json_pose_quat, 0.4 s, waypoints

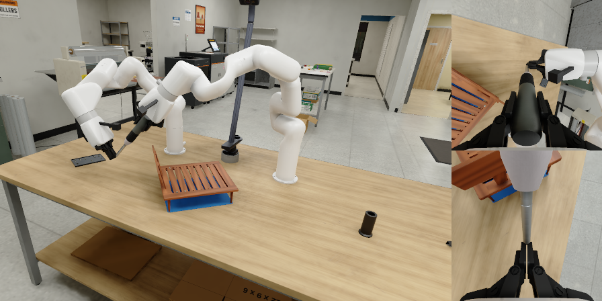R 564 -294 181, -13 48 -87, 97 25 0, 2. L 526 -149 325, 17 -61 -78, 7 -78 62, 32. Camera 1315 540 646, -85 -37 -38, -42 91 5
{"right": {"position": [0.564, -0.294, 0.181], "rotation": [0.207, -0.590, -0.765, -0.157], "gripper": 0.002}, "left": {"position": [0.526, -0.149, 0.325], "rotation": [0.327, 0.940, 0.061, 0.069], "gripper": 0.032}}

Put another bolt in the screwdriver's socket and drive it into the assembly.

{"right": {"position": [0.564, -0.292, 0.184], "rotation": [0.165, -0.596, -0.776, -0.126], "gripper": 0.000}, "left": {"position": [0.526, -0.150, 0.325], "rotation": [0.328, 0.941, 0.009, 0.089], "gripper": 0.000}}
